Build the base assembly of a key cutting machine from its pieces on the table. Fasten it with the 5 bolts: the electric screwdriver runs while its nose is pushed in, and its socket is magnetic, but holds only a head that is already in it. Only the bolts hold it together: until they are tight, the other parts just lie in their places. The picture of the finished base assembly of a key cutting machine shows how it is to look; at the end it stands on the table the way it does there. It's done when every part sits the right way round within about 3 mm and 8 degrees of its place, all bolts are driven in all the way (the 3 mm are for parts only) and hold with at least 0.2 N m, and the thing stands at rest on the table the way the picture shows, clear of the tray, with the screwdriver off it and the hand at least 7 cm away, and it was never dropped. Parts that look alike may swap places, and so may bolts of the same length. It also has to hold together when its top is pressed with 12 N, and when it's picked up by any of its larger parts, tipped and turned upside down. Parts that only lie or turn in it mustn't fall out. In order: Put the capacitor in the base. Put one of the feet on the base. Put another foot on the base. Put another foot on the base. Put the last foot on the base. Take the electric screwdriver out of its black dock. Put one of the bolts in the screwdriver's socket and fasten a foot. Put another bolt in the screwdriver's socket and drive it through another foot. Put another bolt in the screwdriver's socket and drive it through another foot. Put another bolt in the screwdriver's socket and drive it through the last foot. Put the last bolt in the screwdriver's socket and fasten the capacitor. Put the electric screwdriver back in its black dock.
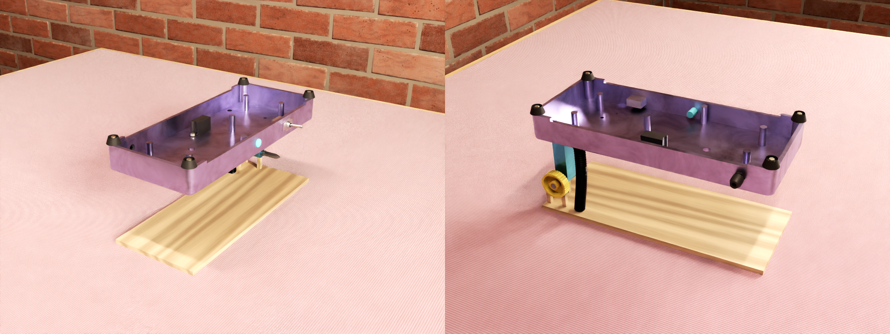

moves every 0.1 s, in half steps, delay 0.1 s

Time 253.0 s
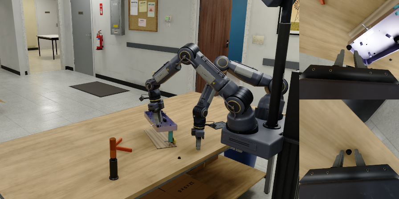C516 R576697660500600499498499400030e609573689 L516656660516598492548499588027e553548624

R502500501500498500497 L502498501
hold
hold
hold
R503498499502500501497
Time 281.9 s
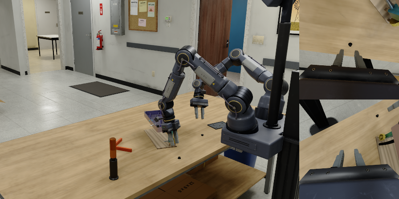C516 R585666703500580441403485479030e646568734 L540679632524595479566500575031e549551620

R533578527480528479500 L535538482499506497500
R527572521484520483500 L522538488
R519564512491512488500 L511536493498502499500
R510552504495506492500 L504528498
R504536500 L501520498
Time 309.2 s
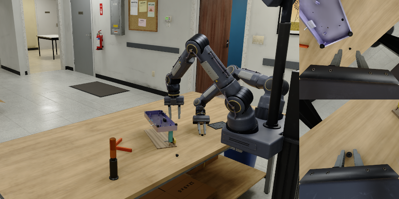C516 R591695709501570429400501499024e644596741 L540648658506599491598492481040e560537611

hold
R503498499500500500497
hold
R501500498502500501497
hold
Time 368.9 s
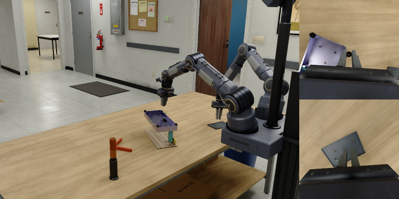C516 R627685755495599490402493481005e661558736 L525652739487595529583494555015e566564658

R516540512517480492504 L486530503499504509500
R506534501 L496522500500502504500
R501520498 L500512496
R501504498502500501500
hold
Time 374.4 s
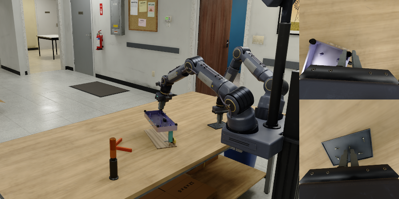C516 R630693758500600500405500468007e652563735 L522660740482594529585500552015e566569661

hold
L501498498
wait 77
L501498498500500500512
hold
hold
hold
hold
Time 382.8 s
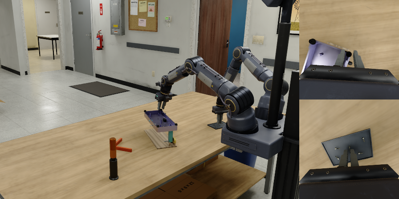C516 R630693758500600500405500468007e652563735 L522660740482594529585500552027e566570661

L500486496
L499468490500498500500
L489462468500492500500
L477468434499484497500
L467478412498478496500
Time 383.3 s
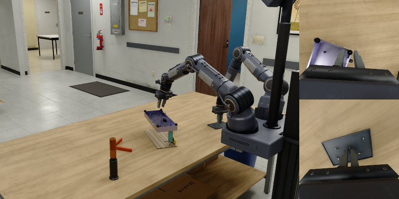C516 R630693758500600500405500468007e652563735 L521655737482594528584500555027e566565659

L463482404497476498500
L465484404497474498500
L466486402497474498504
L466486402497476498500
L464484403498476499503
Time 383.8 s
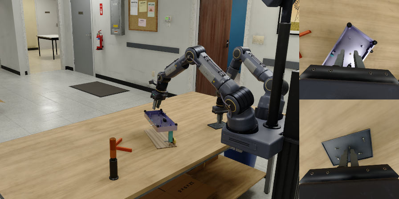C516 R630693758500600500405500468007e652563735 L512651715479595523571499571027e564552646

L463484404497476501500
L465484404497476501506
L467484405497476501500
L467484405498476499507
L467484405498476499500
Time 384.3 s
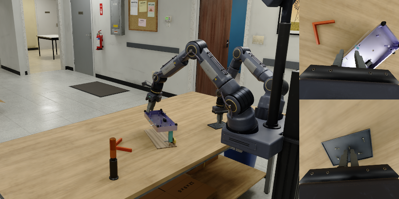C516 R630693758500600500405500468007e652563735 L501647686474595515551501586033e564544635

L465484404497476501504
L466484406499478502500
L465484404499478502504
L467484405499476502500
L465484404498476503503
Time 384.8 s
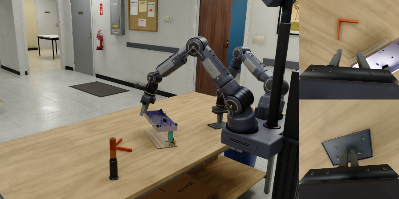C516 R630693758500600500405500468007e652563735 L492643660471595508531502595045e563539624

L466484406498478503500
L468484407499478502503
L465484404501476503500
L467484405500476504500
L466482402500476504500
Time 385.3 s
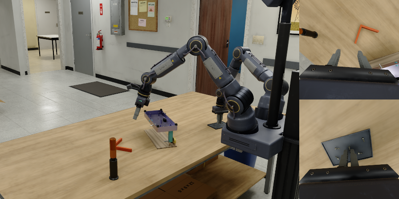C516 R630693758500600500405500468007e652563735 L482639634468595500509503600051e561537615

L467482405500476504500
L467482405500476504500
L464480403500476507504
L466482406500476507500
L465482404500476507500
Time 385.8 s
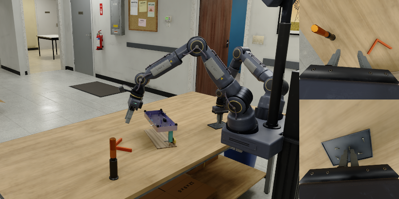C516 R630693758500600500405500468007e652563735 L472635608465593493486503599051e559537607

L467486405501476506500
L469488406501476506504
L470502416500480507497
L473522434500484507500
L480538457500488504500
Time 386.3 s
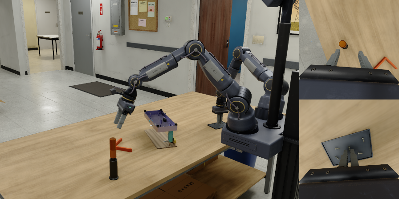C516 R630693757500600500405500468007e652563735 L462632583462591486465500594054e554542601

L486546477
L492544490
L497538493
L499526497
hold
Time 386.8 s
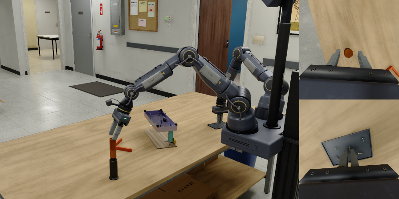C516 R630693757500600500405500468007e652563735 L458644576461591483460500592052e547549600

hold
L503498499
L503498499
hold
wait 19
L503502499
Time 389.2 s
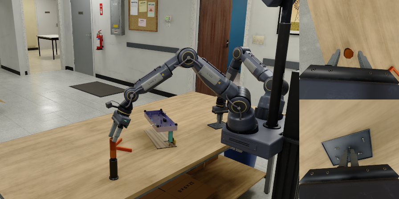C516 R630693757500600500405500468007e652563735 L458645576461591483460500592052e546550600

L499514497
L498530496
L496538495
L496540495
L496538495
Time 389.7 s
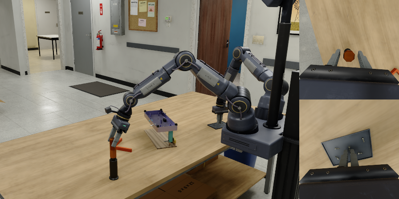C516 R630693757500600500405500468007e652563735 L457653576461591483460500592052e543554599

L498538496
L499532497
L501526498
L500518500
L500514500
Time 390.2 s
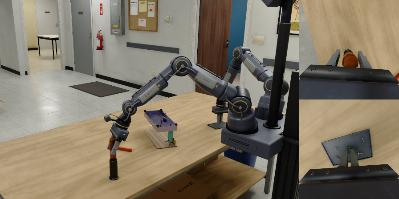C516 R630693757500600500405500468007e652563735 L456662575461591483460500592052e540560599

hold
hold
L504496498500500500460
L503498499500500500460
L503498499500500500460
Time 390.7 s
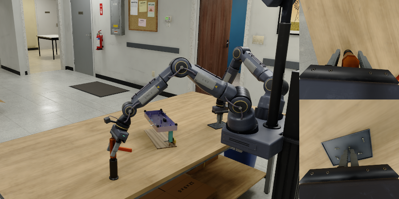C516 R630693757500600500405500468007e652563735 L456664575461591483460500592052e539562599

L503498499502500501460
L503496499502500501467
L503498499500500500500
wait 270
R503502499
R500508500
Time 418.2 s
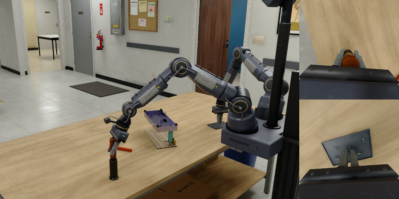C516 R630693757500600500405500468007e652563735 L455664575461591484460499592029e539562599

R498512499
R500512500
R502510501
R503508499
R503506499
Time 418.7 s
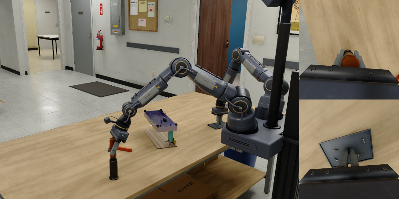C516 R629696758500600500405500468007e651565736 L455664575461591484460499592029e539562599

hold
hold
R501498498500500500497
hold
hold
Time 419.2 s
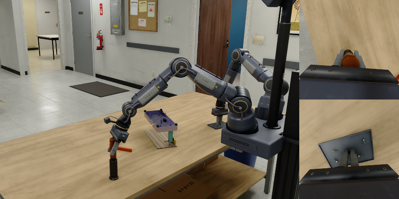C516 R629697757500600500405500468007e651566736 L455664575461591484460499592029e539562599

R502500501
hold
R503500499500500500497
hold
hold
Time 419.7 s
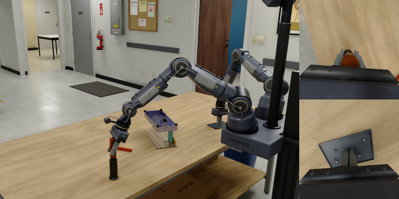C516 R630697757500600500405500468002e651566736 L455664575461591484460499592029e539562599

R503500499500500500504
hold
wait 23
R502498501 L503494499
R500496500 L503474499
R500490500 L503448499
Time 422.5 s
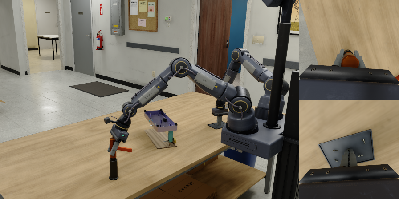C516 R630697757501600500405500468002e651566736 L455664575461591484460499592029e539562599

R503486499 L502426501
R503484499 L503420502
R501480498499502502500 L503420502
R498476499497504505500 L503424502
R496476500495508509500 L511428509500504500500
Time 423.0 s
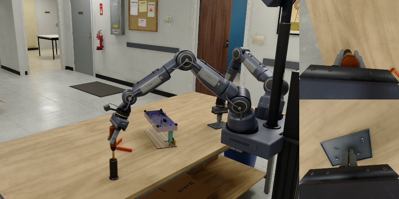C516 R629693757500600500405500469002e652563735 L456646575461591484460499592029e545552598

R496480500494512510500 L521434523499508497500
R492482498492516514500 L538450545499512497500
R490484496491516515500 L553470566499518494500
R489484498490518517500 L562478575500520493500
R489484498488518516500e551506520 L562476575500520493500
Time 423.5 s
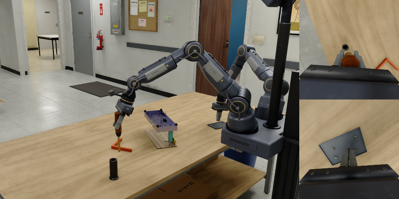C516 R627688757491599495403490479002e661560737 L462633582462591486467500594029e554541600

R489484498486518515500 L563478574500522496500
R489482498486518515500 L563480577500522496500
R489482495486518515500 L562480575500522493500
R489482495486518515500 L560478574500522493500
R488484497486518515500 L560478574500522496500
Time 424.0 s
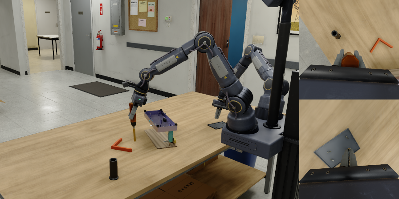C516 R623683756474595485404473500002e674561741 L480627605465594494489503599029e567531601

R488482497484516514500 L561480577500522496500
R488482497483516516500 L562482575500520496500
R488482497483516516500 L562484575502520497500
R490482496483516513500 L562484575502522497500
R489480495481516512500 L561484577502522497500
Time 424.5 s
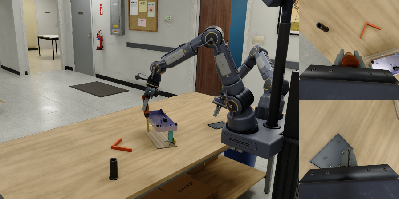C516 R620679756458588477410462520002e684564744 L496623626468595501510502600029e577525600

R489480495481516512500 L561486577502520497500
R489480495481516512500 L563488577501520498500
R486480496480516513500 L565488578501522498500
R486480496480514513500 L563490577501520498500
R489480495481514512500 L562492575502520497500
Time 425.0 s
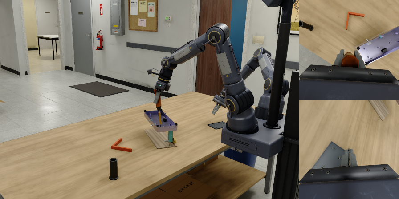C516 R616673755445577469419458541002e690568745 L513619648471595508530501595029e582523600

R489478495479514511500 L563492574501522498500
R488478497479512511500 L561490573501520498500
R488480497479512511500 L562490575503520499500
R488480497479512511500 L562490575503520499500
R490478496478512510500 L563490574503520499500
